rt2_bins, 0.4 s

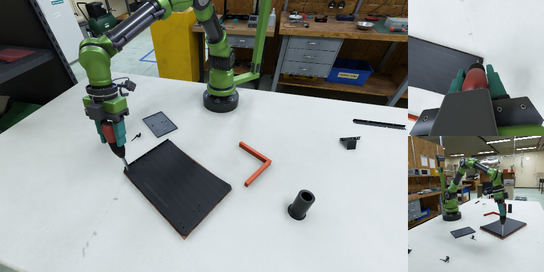R 207 -487 164, 17 -17 -97, -71 -71 0, 41. Camera 678 -441 542, -65 33 -69, 47 88 -2

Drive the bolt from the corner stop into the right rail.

0 128 129 124 128 128 128 172
